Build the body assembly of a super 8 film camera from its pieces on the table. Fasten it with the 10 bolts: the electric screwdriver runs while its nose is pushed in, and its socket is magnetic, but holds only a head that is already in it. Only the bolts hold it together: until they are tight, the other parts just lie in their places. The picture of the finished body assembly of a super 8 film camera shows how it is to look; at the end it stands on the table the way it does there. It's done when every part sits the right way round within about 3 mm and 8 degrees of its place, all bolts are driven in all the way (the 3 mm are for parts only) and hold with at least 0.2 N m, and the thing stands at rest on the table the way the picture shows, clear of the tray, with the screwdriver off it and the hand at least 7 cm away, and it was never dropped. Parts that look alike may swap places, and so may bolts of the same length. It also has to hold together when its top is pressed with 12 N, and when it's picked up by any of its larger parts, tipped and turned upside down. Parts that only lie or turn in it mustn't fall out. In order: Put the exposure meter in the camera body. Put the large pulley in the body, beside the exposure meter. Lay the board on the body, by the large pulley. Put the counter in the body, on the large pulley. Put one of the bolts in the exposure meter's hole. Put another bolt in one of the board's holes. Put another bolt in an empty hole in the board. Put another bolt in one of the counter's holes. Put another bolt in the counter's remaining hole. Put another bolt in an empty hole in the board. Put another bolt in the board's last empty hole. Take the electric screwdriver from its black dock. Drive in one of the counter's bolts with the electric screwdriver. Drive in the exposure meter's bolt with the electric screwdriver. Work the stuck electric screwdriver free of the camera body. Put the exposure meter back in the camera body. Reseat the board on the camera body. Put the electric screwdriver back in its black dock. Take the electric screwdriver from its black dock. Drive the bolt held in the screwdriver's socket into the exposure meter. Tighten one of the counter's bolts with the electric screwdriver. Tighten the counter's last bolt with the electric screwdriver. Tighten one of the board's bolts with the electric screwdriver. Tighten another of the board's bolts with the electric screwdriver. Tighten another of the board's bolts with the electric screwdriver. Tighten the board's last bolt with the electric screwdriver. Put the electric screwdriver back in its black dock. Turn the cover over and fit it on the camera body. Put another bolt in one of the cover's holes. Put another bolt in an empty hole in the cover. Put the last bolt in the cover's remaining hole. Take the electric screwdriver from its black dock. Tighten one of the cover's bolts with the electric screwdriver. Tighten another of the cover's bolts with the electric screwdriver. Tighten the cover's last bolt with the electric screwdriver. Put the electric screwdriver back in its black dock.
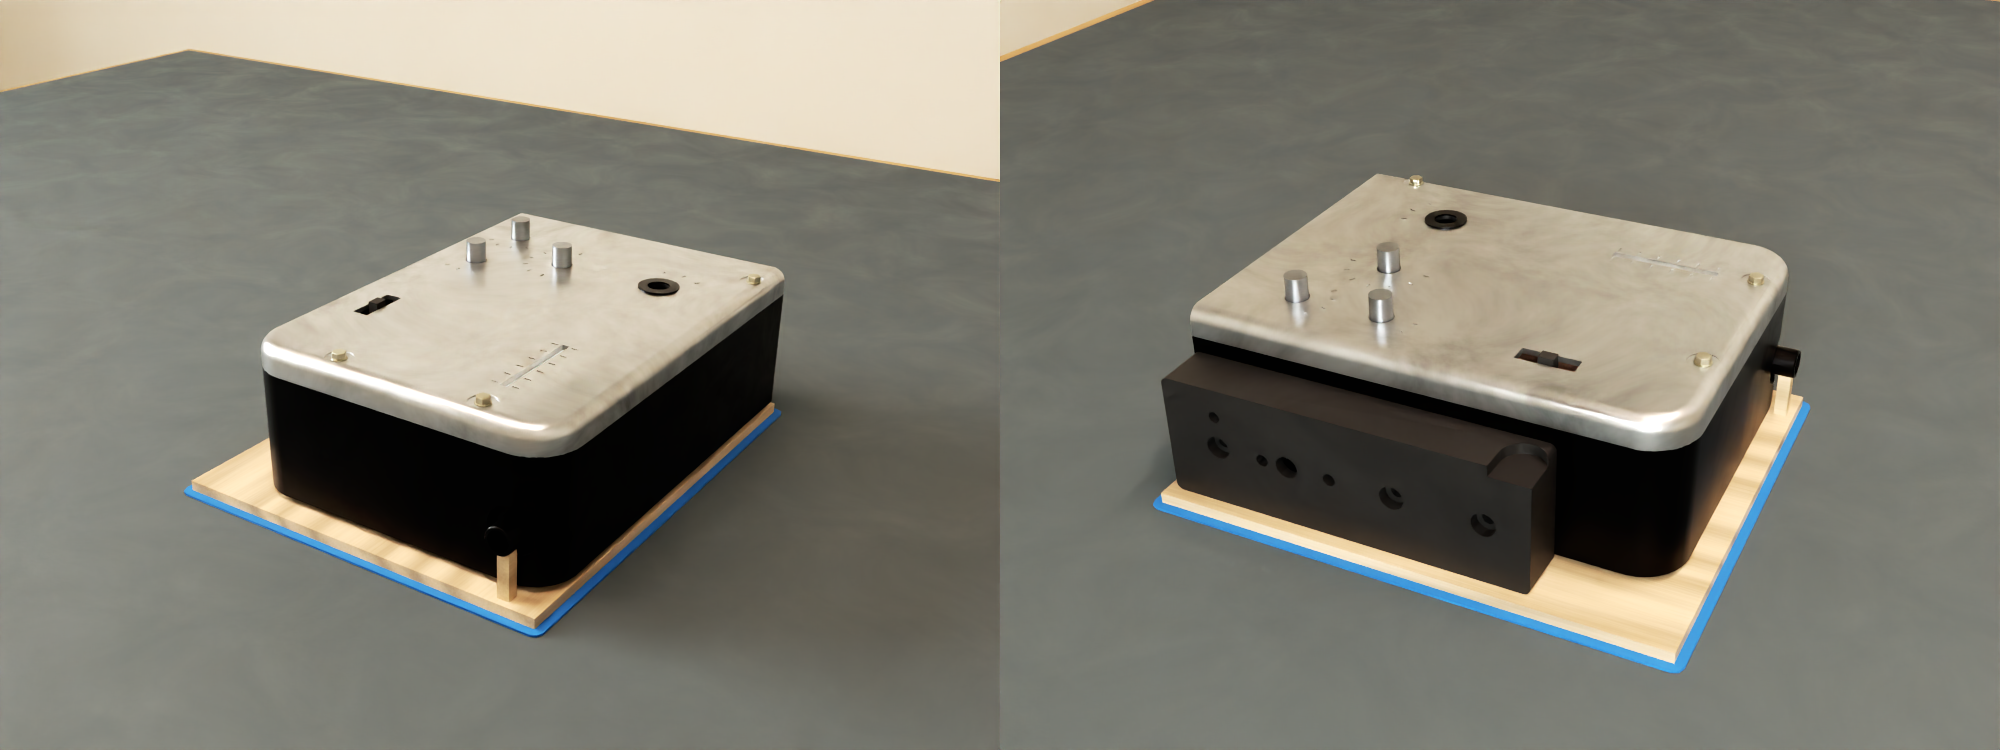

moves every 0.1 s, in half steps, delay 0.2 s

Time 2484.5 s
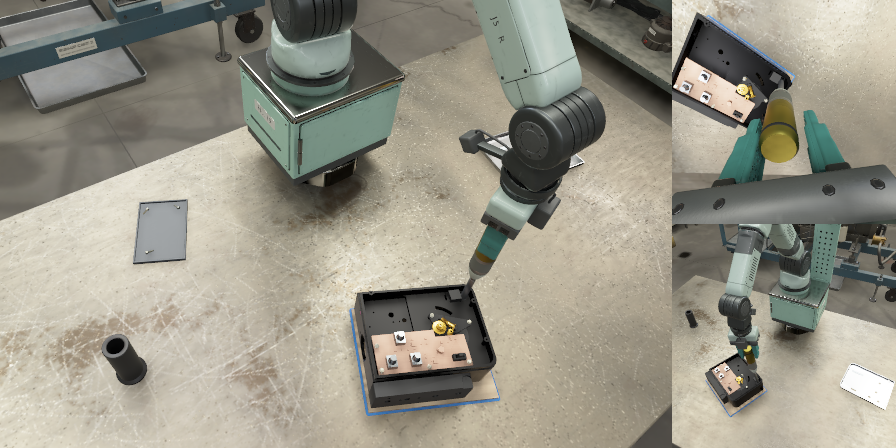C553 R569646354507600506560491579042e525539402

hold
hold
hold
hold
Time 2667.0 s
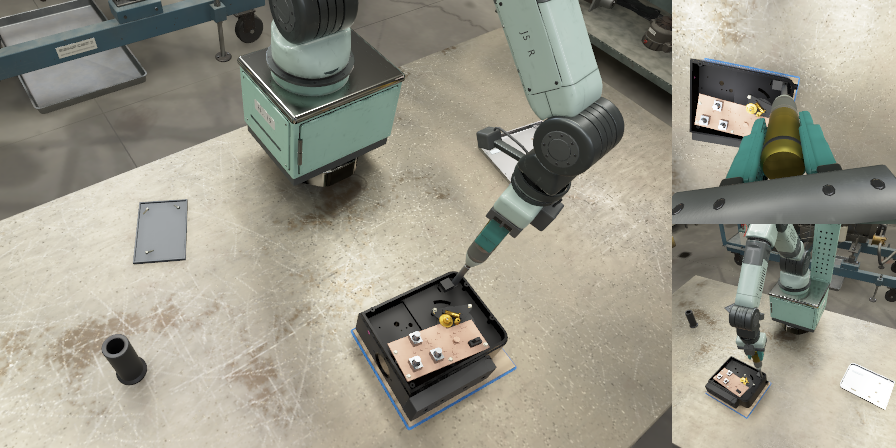C553 R570651359492599510565497576033e533542401

hold
hold
hold
hold
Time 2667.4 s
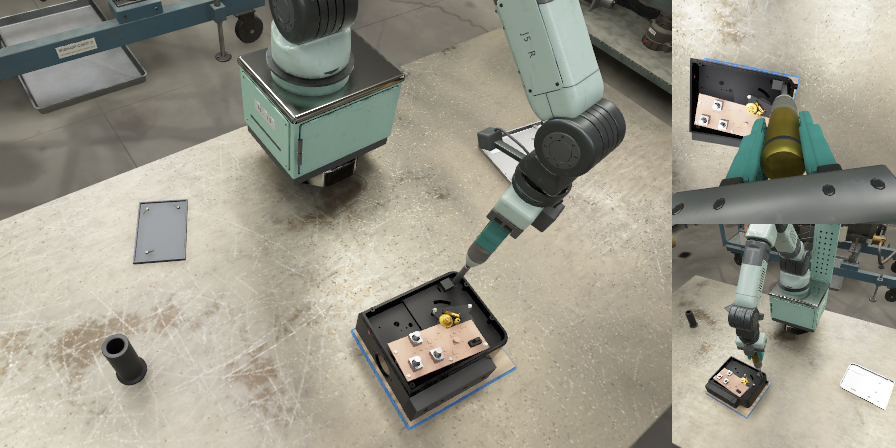C553 R570651359492599511565497576033e533543401

hold
R503502498498500497500
R507500496499500498500
R508498495
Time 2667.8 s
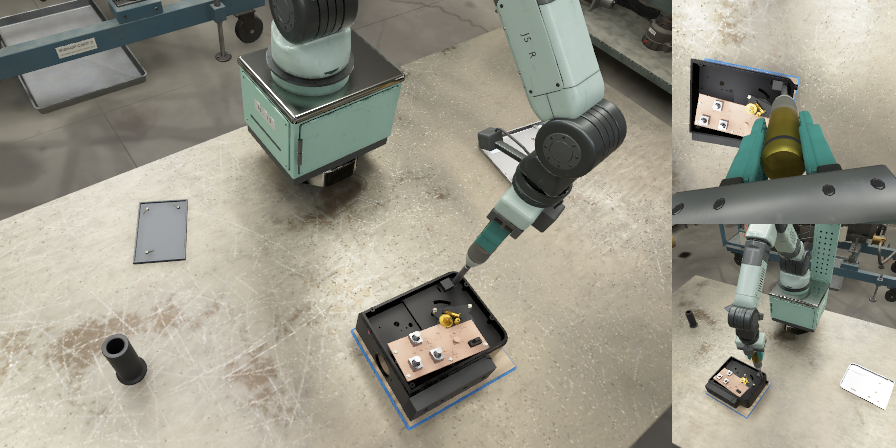C553 R570651359492599511565497576033e533543401

R508498497497500499500
R507498503494500499500
R504498507492500498500
R504496510491500496500
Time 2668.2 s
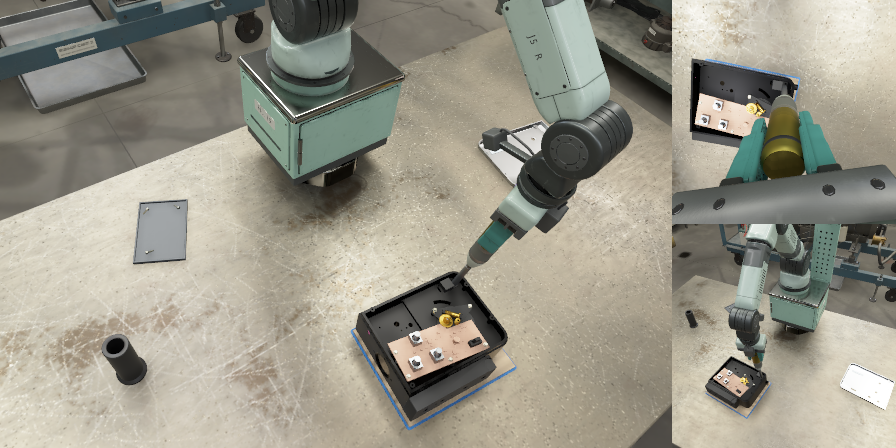C553 R571651359490599511564498576033e534544401

R503496512488498496500
R502498511489498497500
R504496507
R506498501
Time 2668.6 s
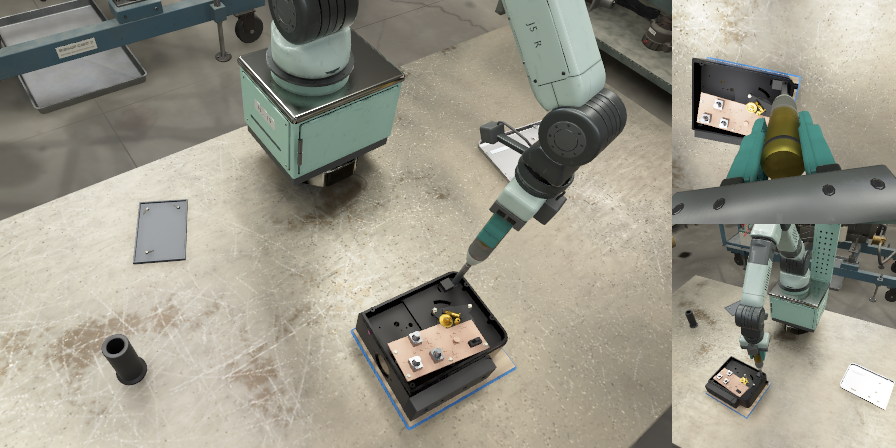C553 R571651361490599505564502577033e534541404

R508502497498500501500
R508498497
hold
R504502500
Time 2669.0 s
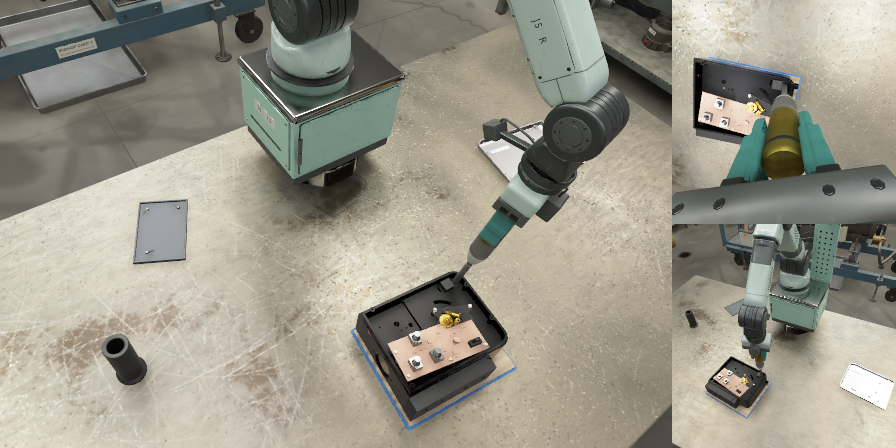C553 R572650361488599505564504577033e535541405

R504498500
hold
hold
hold
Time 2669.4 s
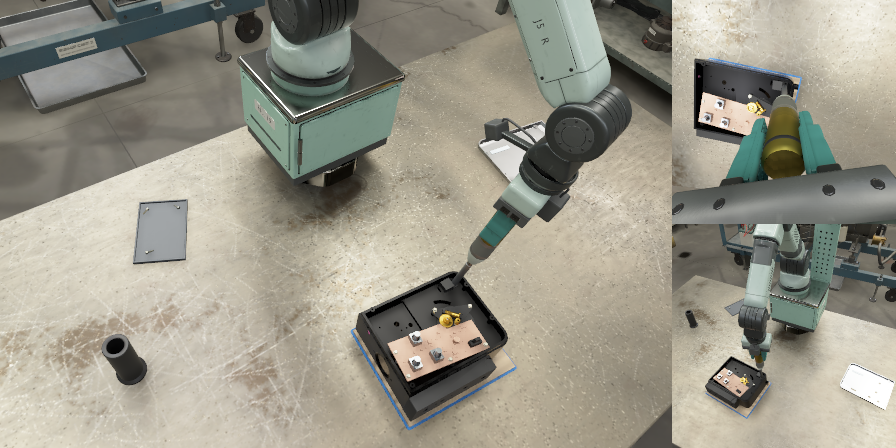C553 R572650361488599505564504577033e535541405

hold
R504498500500500500500
hold
hold
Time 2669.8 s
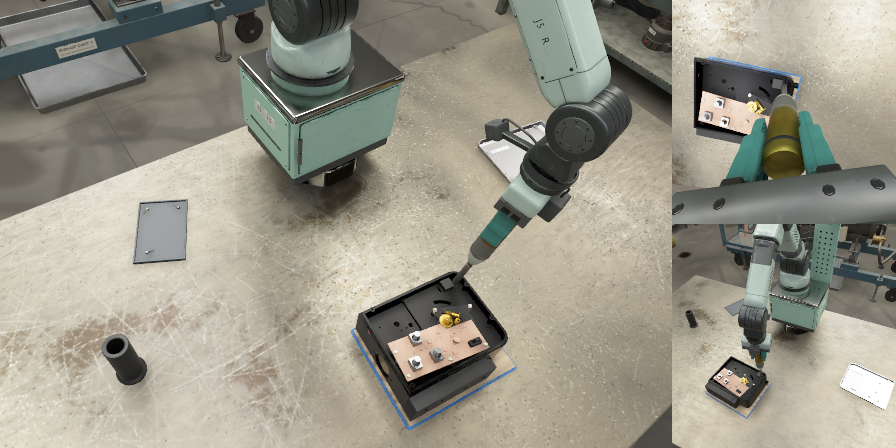C553 R572650361488599505564504577033e535541405

hold
hold
hold
hold
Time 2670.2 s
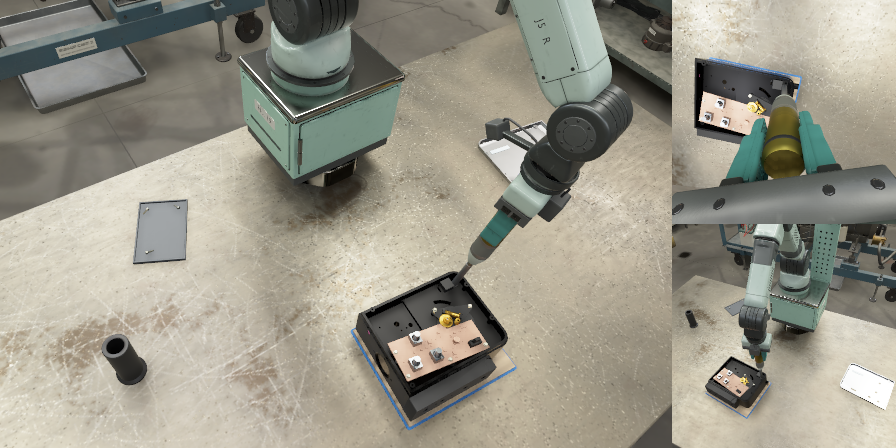C553 R572650361488599505564504577033e536541405

hold
R503502501
R502500499
hold
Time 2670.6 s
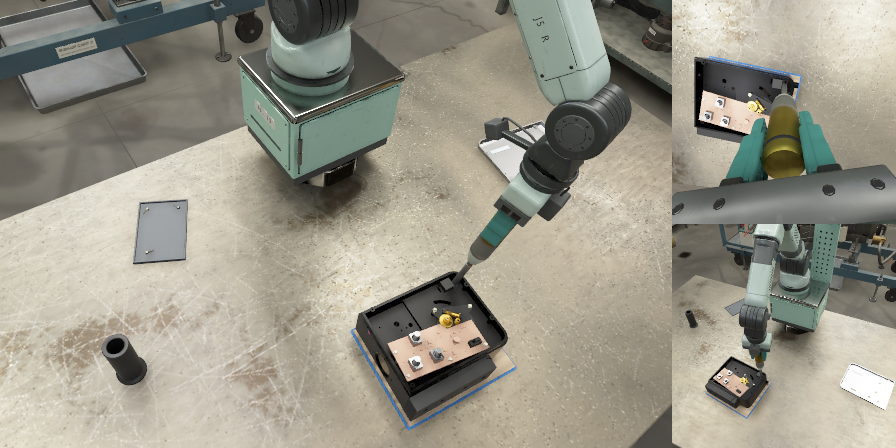C553 R572650361488599504564505577033e536541405

hold
hold
hold
R504500500
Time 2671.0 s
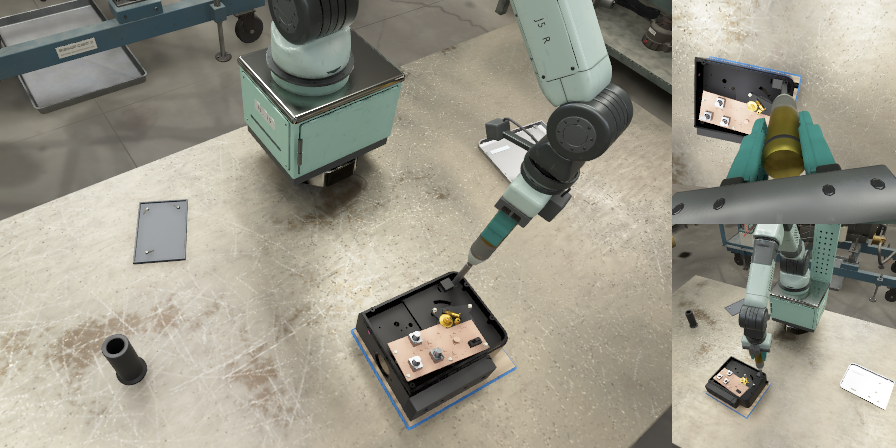C553 R572650361488599504564504577032e535541405

R505500497500500500500
R507500496502500499500
hold
R504498500
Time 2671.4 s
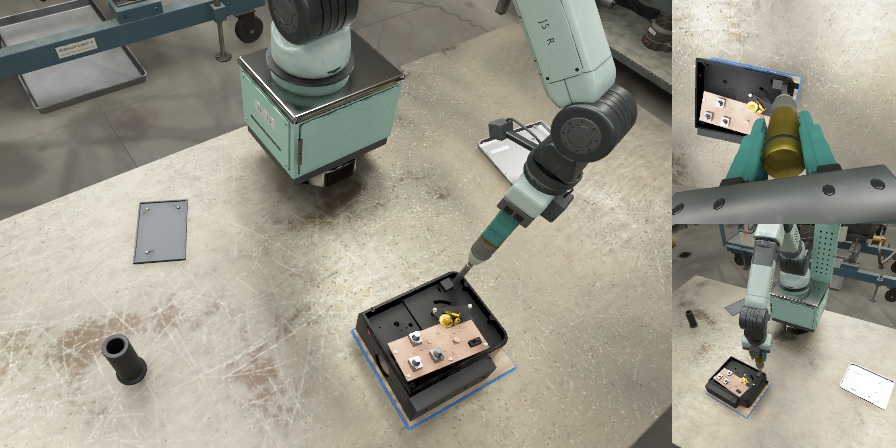C553 R573650361486599505564505577033e536542405

R501498502494500494500
R499496506494498494500
R497496507493498493500
R497500507493500493500
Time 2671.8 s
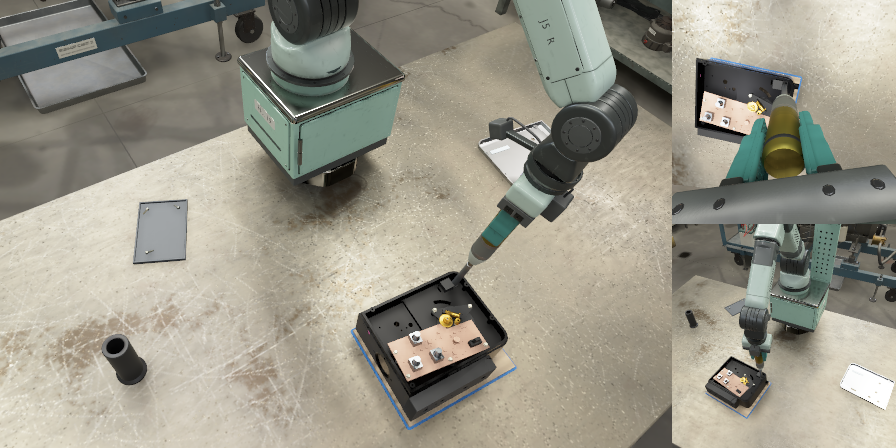C553 R572650361486599505564505577033e536542405

R499498503494500494500
R502496499
R505502497500500500500
R507498493503500501500
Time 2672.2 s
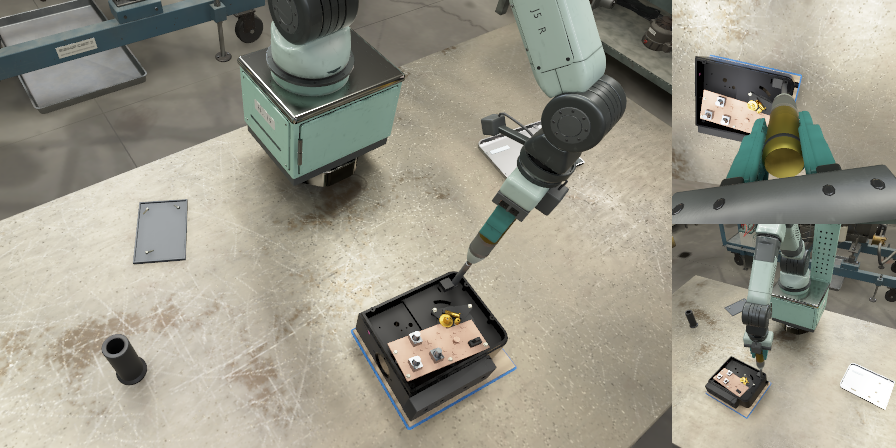C553 R572650362489599502564506577033e535540407

R507500493503500501500
R508500495501500502500
R507500496500500500500
R503498498498500497500
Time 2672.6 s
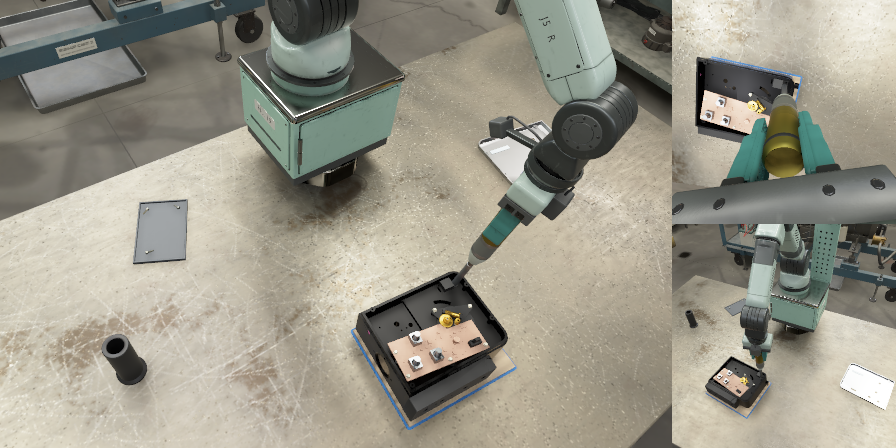C553 R573650361486599505563506577033e536542405

R501498502497500495500
R498496504493500493500
R497498507493500493500
R498496504494500494500
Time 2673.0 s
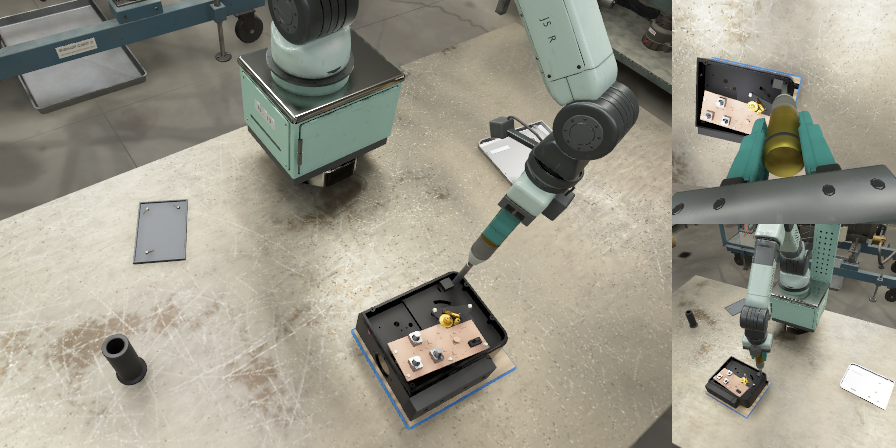C553 R573649361486599504564505577033e536542405

hold
R502498499
R505498497501500497500
R506500494502500499500
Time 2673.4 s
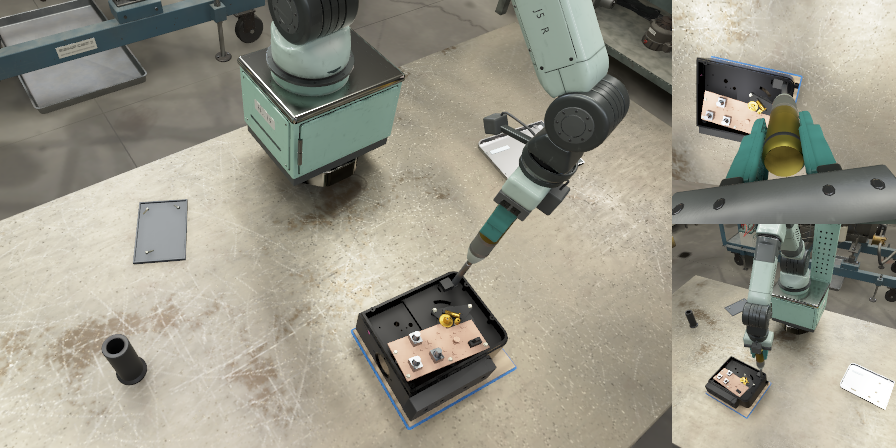C553 R572649362488599502564506577033e535540407

hold
R506498499
hold
hold
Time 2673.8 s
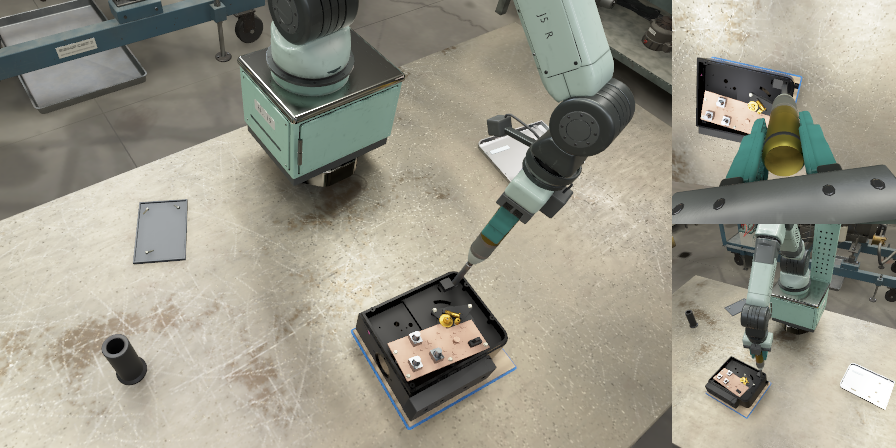C553 R572649362487599504564506577033e536541406

hold
R502498499
hold
hold
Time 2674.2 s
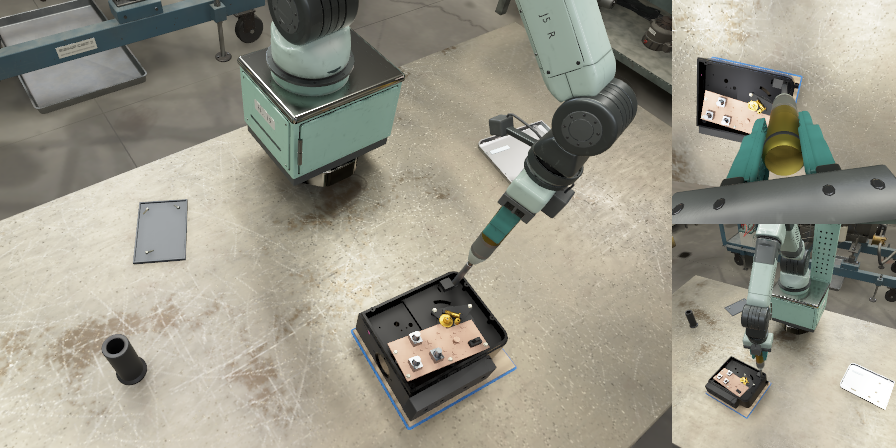C553 R573649362486599504564506577033e536541406

hold
hold
hold
hold
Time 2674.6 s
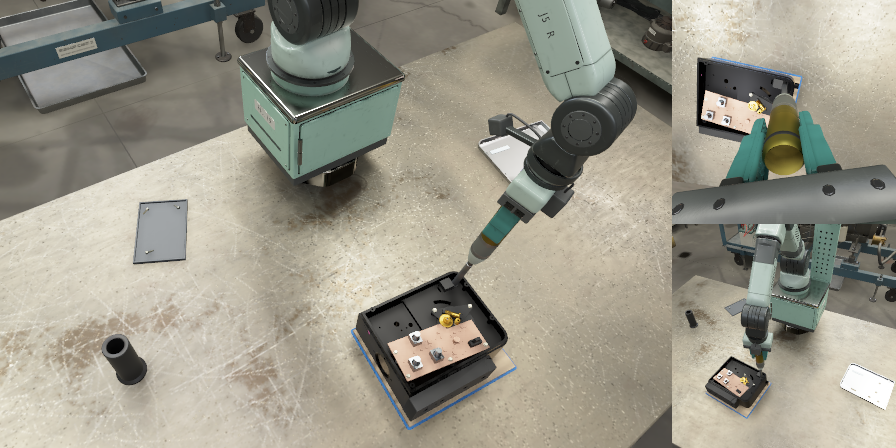C553 R573649362486599504564506577033e536541406

hold
hold
hold
hold
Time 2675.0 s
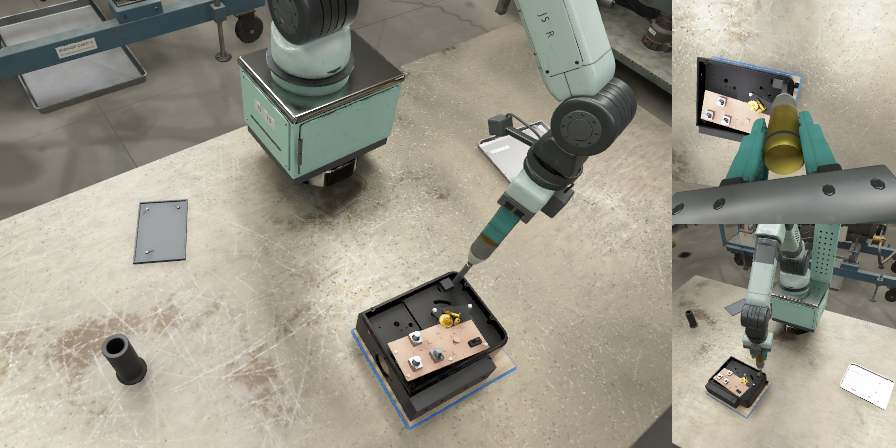C553 R573649361487599504564506577033e536541406

R500502500
hold
R502500499
hold
